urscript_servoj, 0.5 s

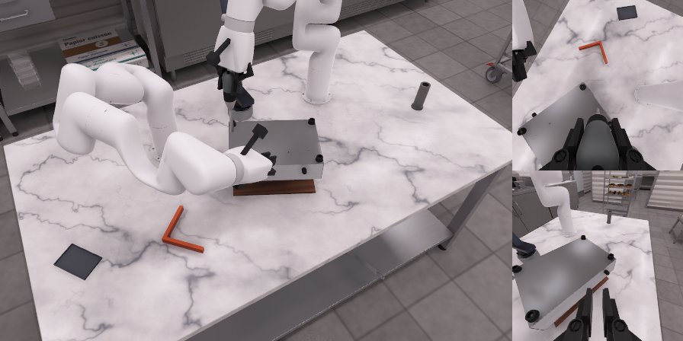R joints 107 -58 -89 110 3 72 -91, 501 -179 284, -30 81 -50, 94 34 1, 13. L joints 34 -3 32 101 1 61 2, 279 -170 384, 15 -31 -94, -89 -45 0, 36. Camera 1110 -552 1049, -58 33 -75, 49 87 0
servoj([1.8701, -1.0100, -1.5477, 1.9252, 0.0483, 1.2574, -1.5930]) # right
rq_move(218) # right
servoj([0.5977, -0.0575, 0.5498, 1.7702, 0.0182, 1.0585, 0.0425]) # left
rq_move(152) # left

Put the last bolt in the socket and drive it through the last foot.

servoj([1.8704, -1.0112, -1.5476, 1.9250, 0.0479, 1.2577, -1.5949]) # right
servoj([0.6514, -0.2694, 0.5129, 1.9698, 0.2044, 1.0634, -0.1922]) # left
rq_move(255) # left
